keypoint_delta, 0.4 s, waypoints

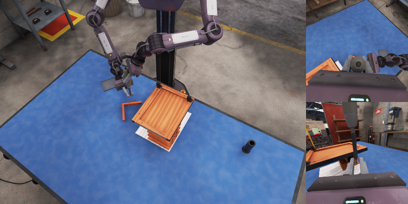R -177 1008 745, 46 7 -89, -89 0 -46, 16. L -182 844 733, -57 81 -16, -28 0 96, 29. Base. Camera 1186, -3 83 56, 100 4 0

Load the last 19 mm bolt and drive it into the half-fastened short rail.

R498499506496501499504501503 L500499500507500472491500527 B500500500
